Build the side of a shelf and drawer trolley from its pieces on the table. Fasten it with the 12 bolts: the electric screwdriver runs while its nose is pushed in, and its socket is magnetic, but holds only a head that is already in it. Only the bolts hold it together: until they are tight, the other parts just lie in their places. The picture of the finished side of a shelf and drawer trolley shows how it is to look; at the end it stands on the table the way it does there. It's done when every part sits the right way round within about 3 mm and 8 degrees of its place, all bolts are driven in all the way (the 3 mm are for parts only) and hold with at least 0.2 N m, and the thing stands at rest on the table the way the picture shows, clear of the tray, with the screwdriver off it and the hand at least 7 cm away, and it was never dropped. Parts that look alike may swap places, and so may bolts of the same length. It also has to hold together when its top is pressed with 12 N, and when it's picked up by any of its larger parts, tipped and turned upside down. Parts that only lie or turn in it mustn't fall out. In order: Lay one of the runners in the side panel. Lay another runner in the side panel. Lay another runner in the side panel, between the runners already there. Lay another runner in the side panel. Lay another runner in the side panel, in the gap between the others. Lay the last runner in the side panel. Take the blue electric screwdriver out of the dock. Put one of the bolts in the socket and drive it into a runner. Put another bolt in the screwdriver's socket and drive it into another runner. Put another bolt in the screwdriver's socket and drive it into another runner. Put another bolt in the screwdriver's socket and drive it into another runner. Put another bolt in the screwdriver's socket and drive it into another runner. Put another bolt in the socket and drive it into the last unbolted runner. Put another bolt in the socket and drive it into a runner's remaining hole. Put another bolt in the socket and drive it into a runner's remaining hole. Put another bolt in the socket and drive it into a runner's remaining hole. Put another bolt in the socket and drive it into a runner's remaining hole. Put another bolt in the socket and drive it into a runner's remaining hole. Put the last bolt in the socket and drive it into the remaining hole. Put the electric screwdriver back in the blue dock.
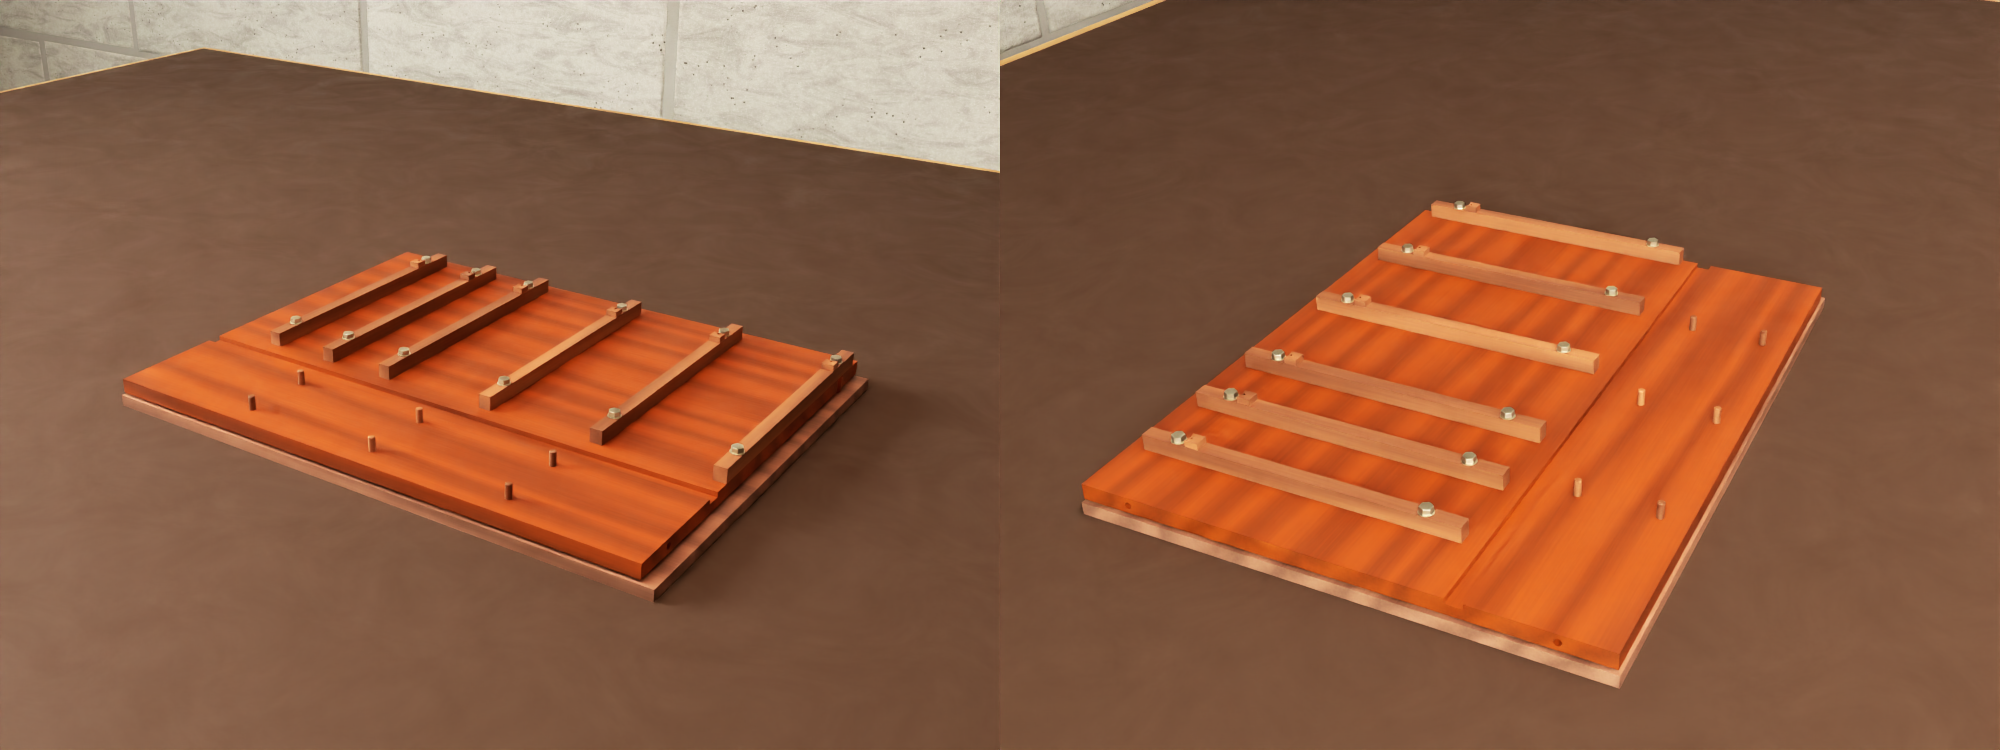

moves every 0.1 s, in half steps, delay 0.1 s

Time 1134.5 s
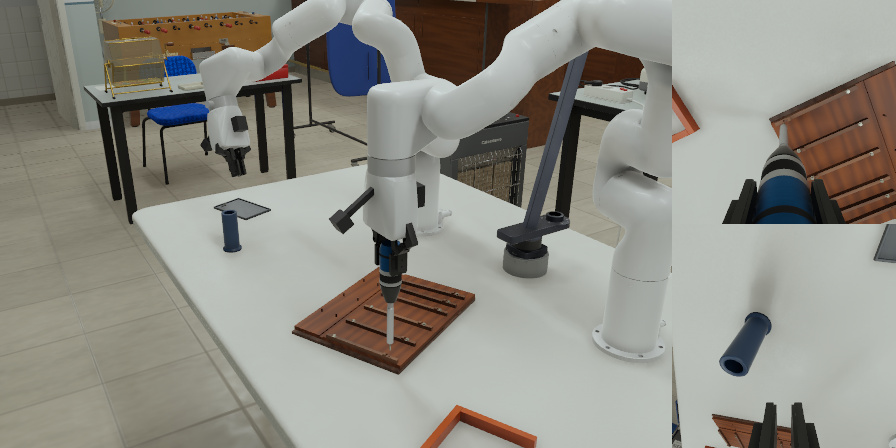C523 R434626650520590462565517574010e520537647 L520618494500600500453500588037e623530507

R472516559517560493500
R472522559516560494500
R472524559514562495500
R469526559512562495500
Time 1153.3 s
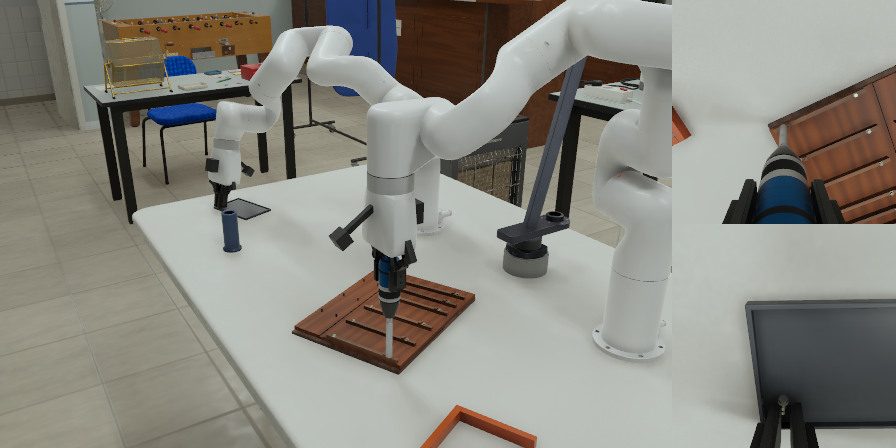C523 R412666698483597482573500431009e494559647 L520625494500600500453500588037e621530507

hold
hold
hold
hold
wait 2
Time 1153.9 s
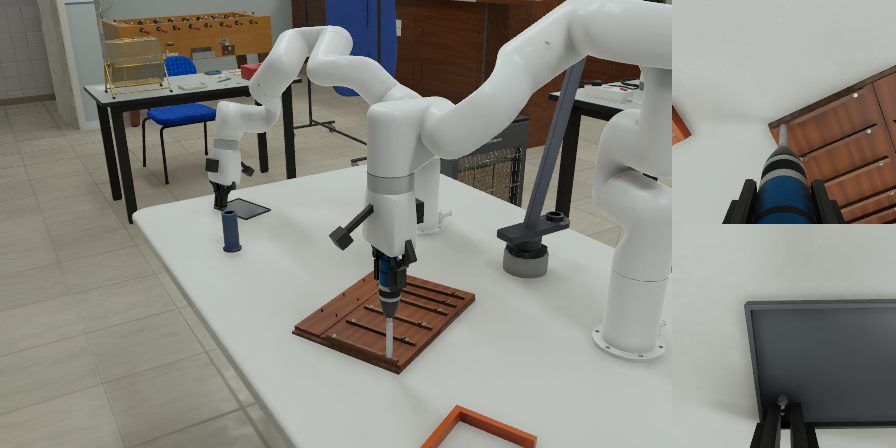C523 R412666698483597482573500431009e494559647 L520625494500600500453500588037e621530507

hold
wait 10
R500500500500500500495
R500500500500500500495
R500500500500500500495
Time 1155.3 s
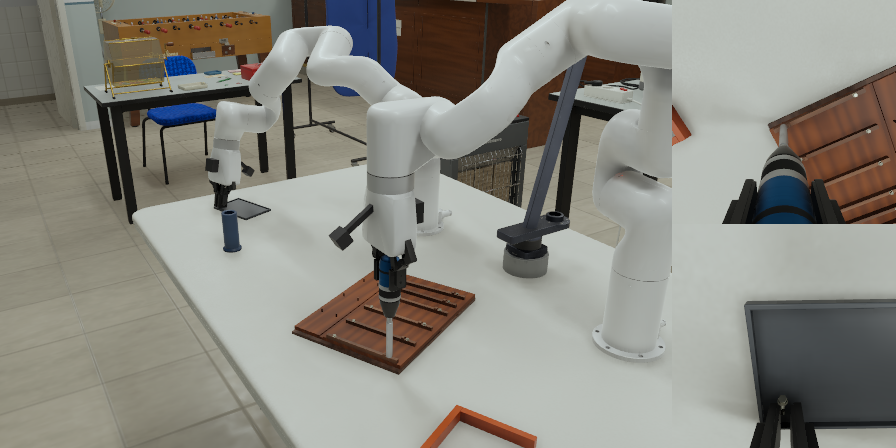C523 R412666698483597482573500431009e494559647 L520625494500600500453500588037e621530507

R500500500500500500493
hold
hold
hold
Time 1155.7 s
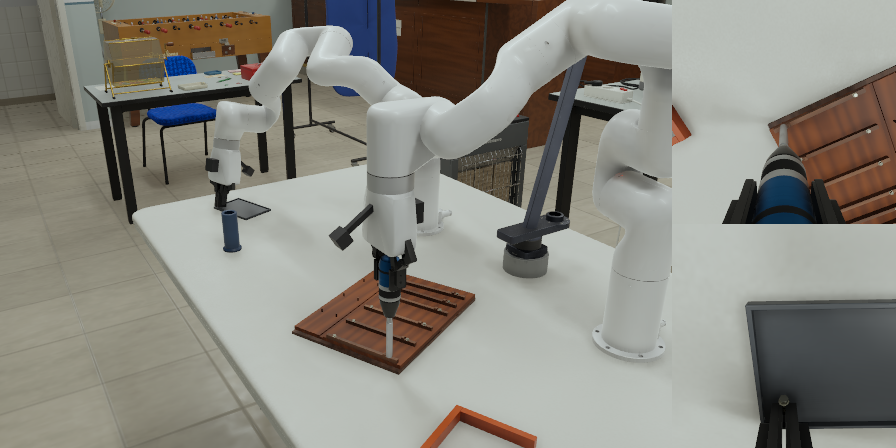C523 R412666698483597482573500431002e494559648 L520625494500600500453500588037e621530507

hold
hold
hold
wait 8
R500490500
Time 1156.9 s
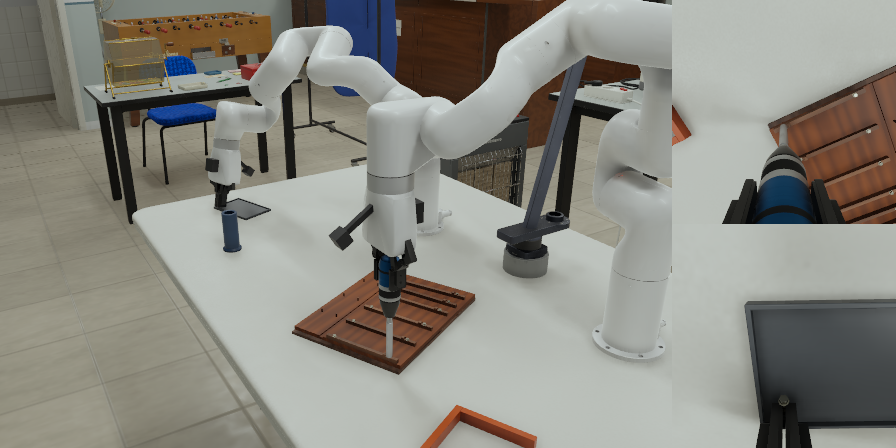C523 R412666698483597482573500431002e494559647 L520625494500600500453500588037e621530507

R500470500
R503452495501490502500
R511448485503476500500
R517450471503462500500
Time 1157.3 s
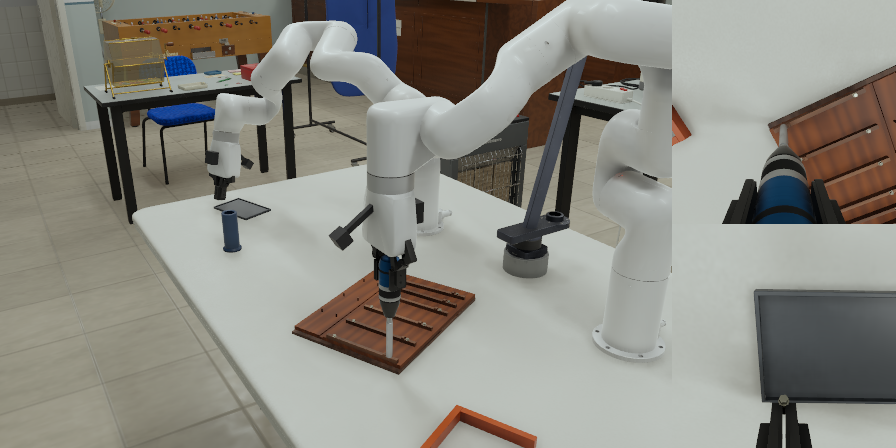C523 R413658697484597482578501437002e497555647 L520625494500600500453500588037e621530507

R519444462501450502500
R523446456501446502500
R530454449501446502500
R532456442500444500500
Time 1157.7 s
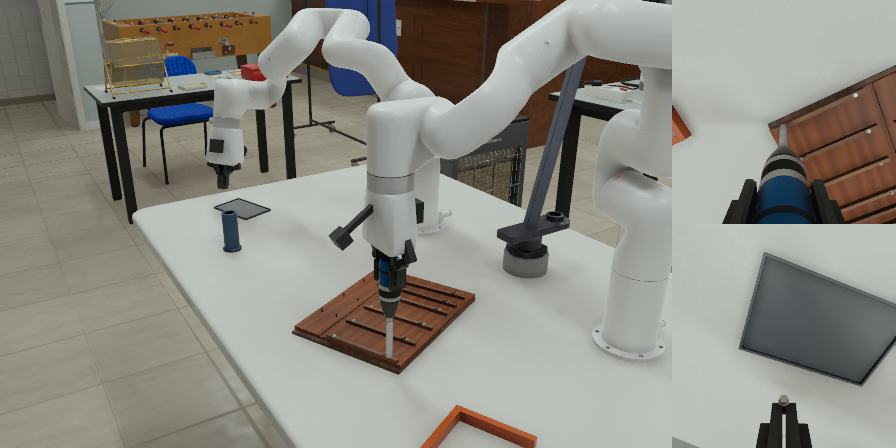C523 R417648689489597479594503466002e503549646 L520625494500600500453500588037e621530507

R533460441498444501500
R531462441497444503500
R529466442497444503500
R529464445497444503500
